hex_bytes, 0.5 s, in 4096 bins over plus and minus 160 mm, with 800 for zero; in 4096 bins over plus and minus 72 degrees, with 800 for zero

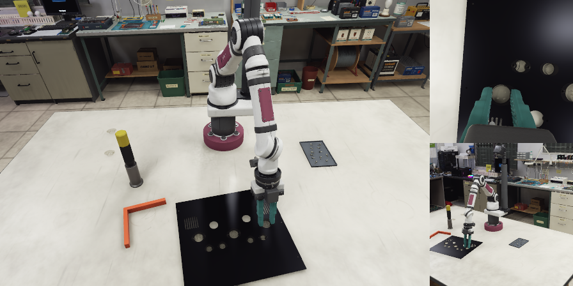R 128 650 454, 4 98 -19, -98 0 -21, 23. Camera 675, -2 62 78, 100 3 0

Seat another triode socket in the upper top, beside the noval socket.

7EA7FB81980886A801FFF
